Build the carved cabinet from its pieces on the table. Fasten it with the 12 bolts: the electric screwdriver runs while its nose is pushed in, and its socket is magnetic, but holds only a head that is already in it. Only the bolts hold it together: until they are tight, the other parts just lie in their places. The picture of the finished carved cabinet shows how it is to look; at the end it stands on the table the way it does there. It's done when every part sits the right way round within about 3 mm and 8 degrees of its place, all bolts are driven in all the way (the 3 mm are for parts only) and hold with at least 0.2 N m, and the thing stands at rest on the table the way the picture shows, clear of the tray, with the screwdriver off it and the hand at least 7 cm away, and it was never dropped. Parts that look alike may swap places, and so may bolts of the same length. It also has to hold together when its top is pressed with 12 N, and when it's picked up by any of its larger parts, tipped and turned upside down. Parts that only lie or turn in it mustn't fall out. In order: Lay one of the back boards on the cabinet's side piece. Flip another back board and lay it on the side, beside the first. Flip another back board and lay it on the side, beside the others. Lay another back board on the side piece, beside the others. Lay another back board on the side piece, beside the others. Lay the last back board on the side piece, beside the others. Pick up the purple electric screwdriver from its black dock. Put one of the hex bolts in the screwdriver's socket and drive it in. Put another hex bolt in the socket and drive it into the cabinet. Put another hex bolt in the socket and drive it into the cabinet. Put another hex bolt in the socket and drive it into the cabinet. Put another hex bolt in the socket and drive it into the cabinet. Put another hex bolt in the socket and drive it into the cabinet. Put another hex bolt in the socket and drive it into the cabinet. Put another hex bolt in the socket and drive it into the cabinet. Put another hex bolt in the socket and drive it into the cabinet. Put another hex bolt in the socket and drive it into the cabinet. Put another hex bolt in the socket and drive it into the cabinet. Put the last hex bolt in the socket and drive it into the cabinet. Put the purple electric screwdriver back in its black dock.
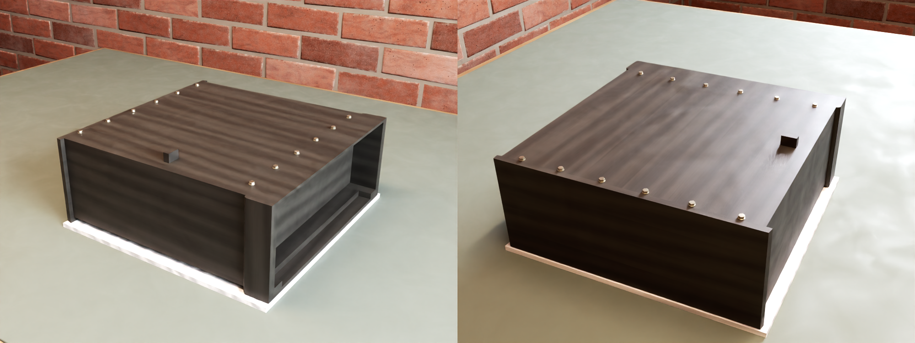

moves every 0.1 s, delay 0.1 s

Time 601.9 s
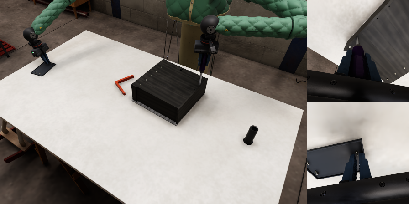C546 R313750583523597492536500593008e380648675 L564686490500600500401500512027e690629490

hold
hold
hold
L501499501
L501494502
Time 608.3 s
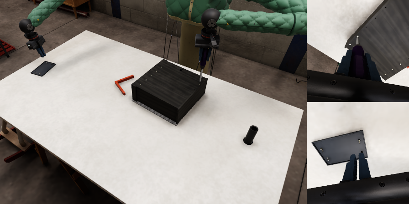C546 R311736582519598493537500593007e379641679 L564678490500600500401500512027e690626490

R504522503
R502512502
R501503501
hold
hold
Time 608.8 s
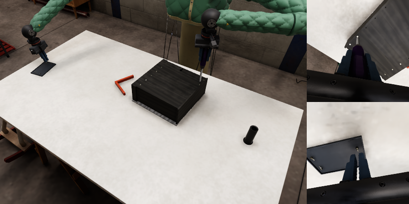C546 R312745583522597491537500593007e380645677 L564678490500600501401500512027e690626489

hold
hold
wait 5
R502501500500502500500
R503505500500505500500
R503509500500505500500
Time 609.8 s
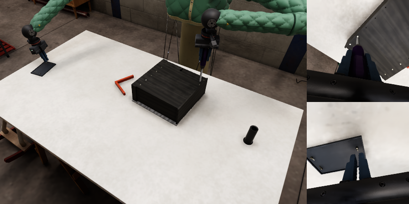C546 R312745583522597491538500592007e380645677 L564678490500600500401500512027e690626490

R503509500
R503507500500501500500
R502503500
R501500501
R502500501
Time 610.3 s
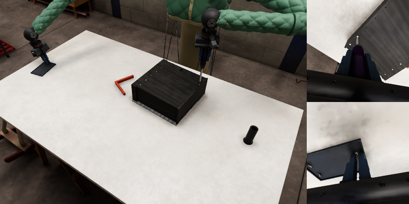C546 R313750583522597490543500590006e380647676 L564678490500600501401500512027e690626489

hold
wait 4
R502499500500500500494
hold
hold
R501499500
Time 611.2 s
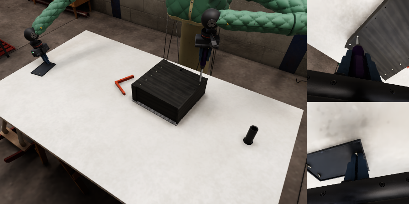C546 R313750583522597490543500590002e380647676 L564678490500600500401500512027e690626489

hold
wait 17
R504497500 L499496501
R510490498 L493489502
R517483494499498500500 L484483505
R526479490496493500500 L471481509
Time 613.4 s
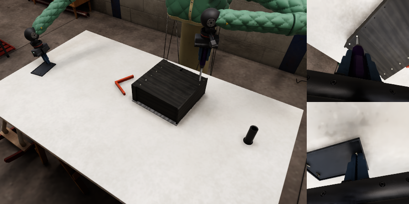C546 R314749583522597490543500591002e380647677 L562677491500600501401500512027e689625488

R535479488493488499500 L460482514
R540481485490482498500 L451486517e440502469
R544481483488478498500 L447489519
R547484481486475499500 L447490519
R547485481485475500500 L451490519e437500479
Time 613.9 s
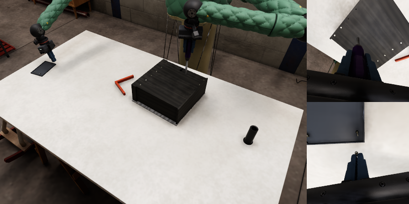C546 R329741577525595484524510597002e380642686 L544670497500600501401500512027e664626476

R549485481484475500500 L452489521
R548484482483476500500 L452490522
R548486483482476501500 L449493521e433501487
R548488483482476502500e500506503 L446493519
R550488482482476503500 L445494519
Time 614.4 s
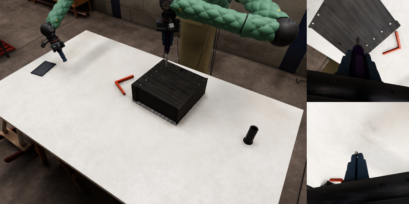C546 R355734566535589470478539589002e382642694 L515666508500600501401500512027e633625467

R550486481482477503500 L445494520
R552487482481477504500 L448497520
R550487483481478505500 L449498519e439500504
R550488484480479506500e501509497 L449499519
R547488484480480506500 L451500518e442500509
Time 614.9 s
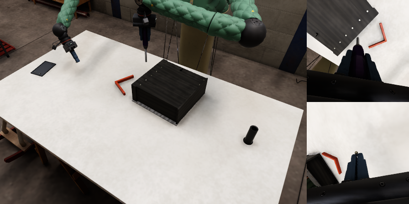C546 R380728557543580459443559556002e382642697 L486665518500600501401500512027e600625467

R550492484479480506500e501518495 L453505519
R548486482479480507500 L458503515e453501511
R548491483479481508500 L471512513
R546485481478482508500 L482509508
R547488482479483508500 L495507504
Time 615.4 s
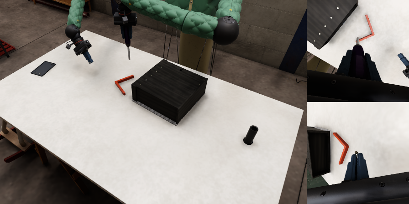C546 R404723547550569448423563509002e383646697 L463667527500600501401500512027e576625471

R549486481478483509500
R549487482477483510500
R548487484477484510500
R548487485477486511500
R549488484477487511500
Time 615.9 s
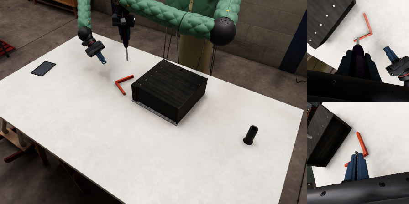C546 R427717538557557440418543463002e384654693 L462670527500600501401500512027e574627472

R546489483477487511500
R543490484479489510500
R540492485482491509500
R535493487487494507500e503519481
R528495490492496505500
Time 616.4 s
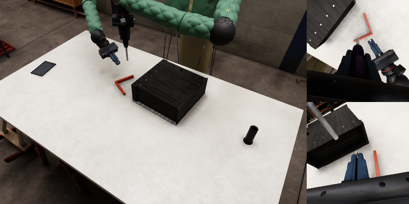C546 R450713530560544433423509436002e387665687 L461670527500600501401500512027e574627472

R520495493495498502500
R511496497498499501500
hold
R502498500
R502498500
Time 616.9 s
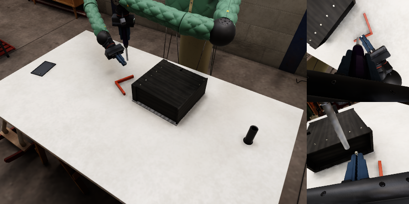C546 R458712527561541432426500433002e387668683 L461670528500600501401500512027e574627472

hold
hold
hold
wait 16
L498499499
L493501497
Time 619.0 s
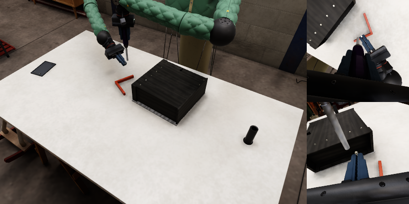C546 R458712527561541432426500433002e387668683 L461670527500600501401500512027e574627472

L491503496
L493503497
L497502499
L500501500
L502500501
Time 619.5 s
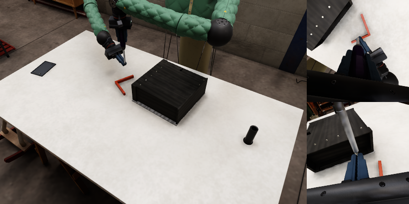C546 R458712526561541432426500433002e387668682 L457672526500600501401500512027e572628473

L502499501
L502499501
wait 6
L502498501
L502497502
L502496502
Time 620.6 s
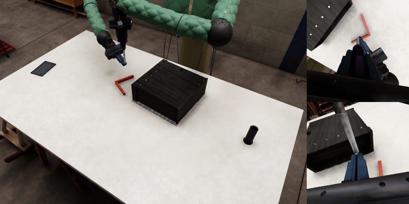C546 R458712526561541432426500433002e387667682 L458672526500600501401500512027e572628473

L502497501
L502499500500496500500
L502499500500487500500e497501501
L502498500500478500500
L502498501500473500500
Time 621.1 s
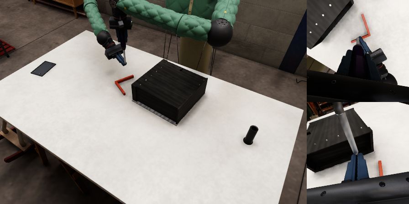C546 R458712527561541432426500433002e387668682 L458673526500600501400500505027e572628473

L502498501500471500500
L501497501500471500500
L501497500500471500500
L501498500500471500500e496502502
L501498500500471500500
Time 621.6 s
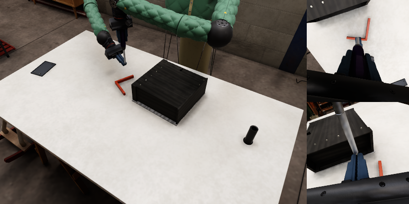C546 R458712526561541432426500433002e387668682 L458672526499600500410500456027e572630473

L502497501500470500500
L502498501500471500500
L502497500500473500500
L501498500500480500500
L501498501500490500500
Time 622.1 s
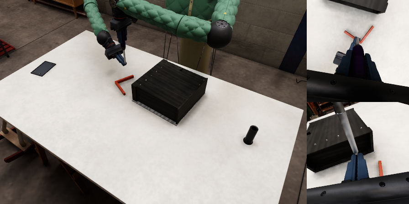C546 R458712526561541432426500433002e387667682 L458672526499600500444500417027e572631473

hold
L502497501
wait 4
L501498500
hold
L501499500
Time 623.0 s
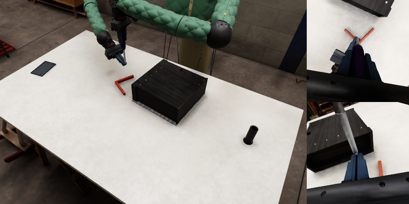C546 R458712526561541432426500433002e387667682 L458672526500600500451500413027e572631473

L501499500500502500500
L501499500500510500500
L502498500500519500500
L502498500500526501500
L502498501500528501500
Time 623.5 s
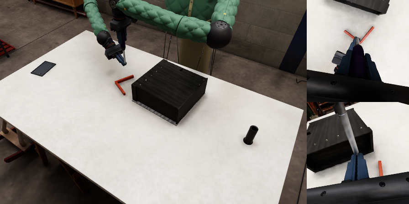C546 R458712526561541432426500433002e387667682 L458673526500600500440500420027e572631473

L501498501499530500500
L501498501499530500500
L501498501500529500500e497497501
L501498501500529501500
L501497501500529501500
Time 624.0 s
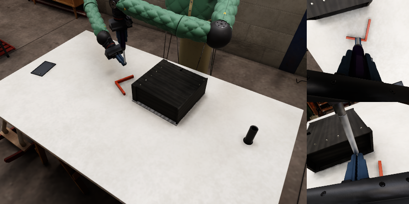C546 R458712527561541432426500433002e387667683 L458673526500600500410500456027e571630473

L502498501500528501500
L501497500500527501500
L501498500500523501500
L501498500500514501500
hold
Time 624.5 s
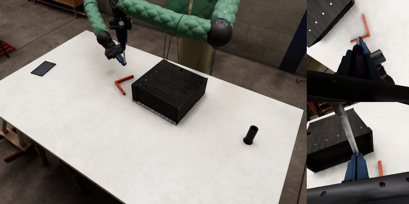C546 R458712526561541432426500433001e387666682 L458673526500600500400500508027e572629473

L501497500500501501500
hold
hold
hold
hold
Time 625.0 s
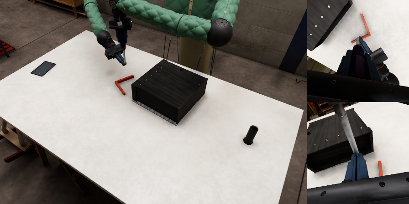C546 R458712526561541432426500433001e387666683 L458673526500600501401500512027e572629473

hold
hold
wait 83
R502499500500500500515
R502499500500500500507
hold
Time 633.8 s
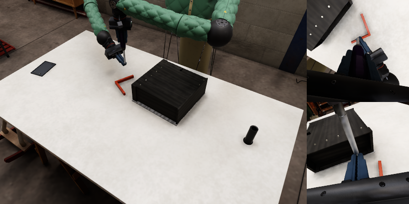C546 R458712526561541432426500433002e387667683 L458673526500600501401500512027e572629473

L502498501
hold
hold
hold
hold
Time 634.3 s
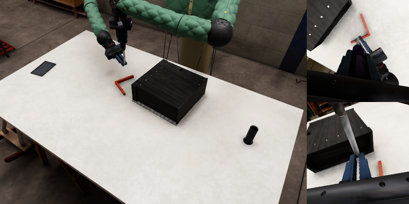C546 R458712526561541432426500433007e387667682 L458673526499600500401499512027e572629473

R499499503 L502494500
R493500509 L504486499
R485501513 L511483496
R476502514 L524487491
R466503512500500501500 L537494485e533498490
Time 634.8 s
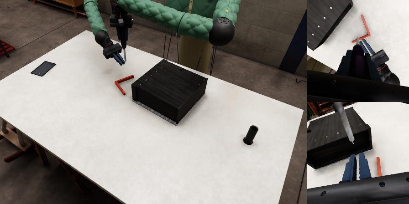C546 R453713530561541432426500433007e388666686 L460669525499600500401499512027e573627473

R455504510502500503500e500498512 L546496480
R448505509504499507500 L549497478
R442504509506499512500 L551496477
R443509510508498515500 L551502479500500499500
R442507509509498517500 L549501480
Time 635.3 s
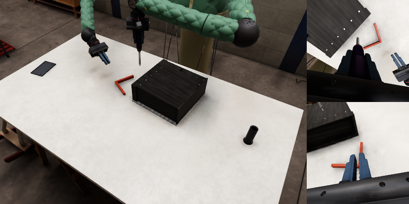C546 R428716535556552436427496432007e387661694 L483668514499600500401499512027e597626467

R444509509510498517500 L548502482
R442510511511498517500 L549503481
R442510511511497517500e494489487 L550504480
R441510511511497517500 L550504478
R442509509510497517500 L550503479
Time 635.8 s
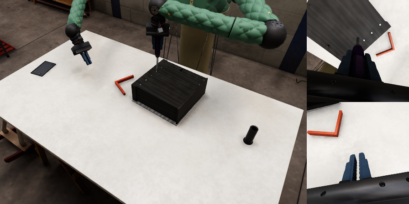C546 R398722541540576450432488427007e384652693 L508671504499600500401499512027e625628467

R443510510511496516500 L550503479e553499510
R444509510511496516500 L551503479
R444508510512496516500 L551504479
R444508510512496516500 L551506480
R443506509512495516500 L550504479
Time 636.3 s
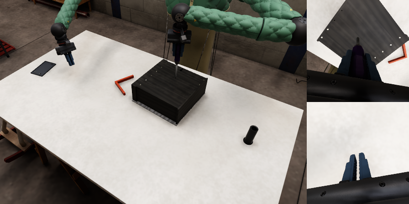C546 R368727546520593468442485420007e382648686 L533674493499600500401499512027e655627473

R443508510513495515500 L547504479
R443509508513496515500 L543506481
R443510508513496515500 L536507485
R444511509513495514500 L527507488
R444511510513495514500 L518505492
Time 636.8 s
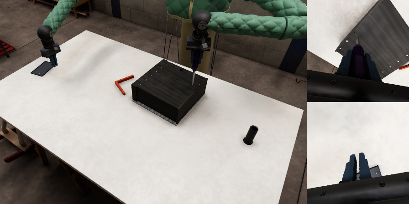C546 R338732551497600491451491413007e381648675 L554678483500600500401499512027e679627483

R446512510513495514500
R449513509512496512500
R455515509509497508500 L500498501
R465516506505498505500
R475516503
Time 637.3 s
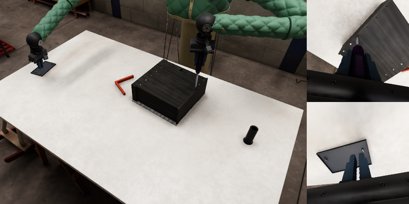C546 R311739556480598509458500409007e381650660 L557679481500600500401500512027e683627485

R487512500
R495506500 L502498501
R500500500
hold
hold
hold
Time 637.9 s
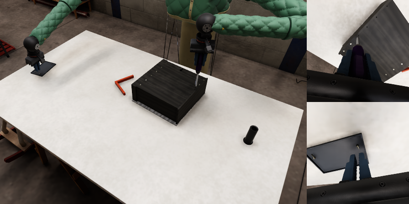C546 R306744556479597510459500409007e382652654 L557679482500600500401500512027e684627485

hold
hold
hold
hold
hold
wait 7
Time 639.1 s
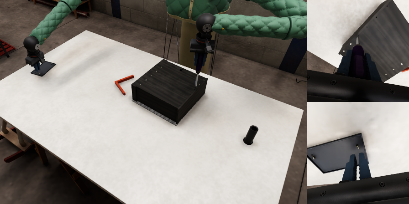C546 R306744556479597510459500409007e382652654 L557679481500600500401500512027e684627485

hold
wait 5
R501500500 L501499500
R501506498500498500500 L501502498
R501510497500497500500 L501504497
R501511498 L501503498
